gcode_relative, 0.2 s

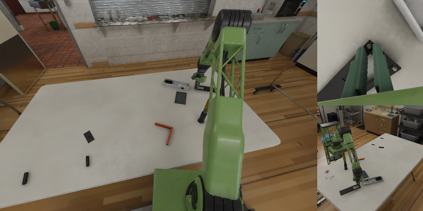R 909 -126 14, -13 5 -99, 69 72 -5, 11. Base. Head 2 48. Camera 19 197 747, 67 2 -74, 3 -100 0

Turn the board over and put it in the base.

G91 G1 X0.0 Y0.0 Z18.8
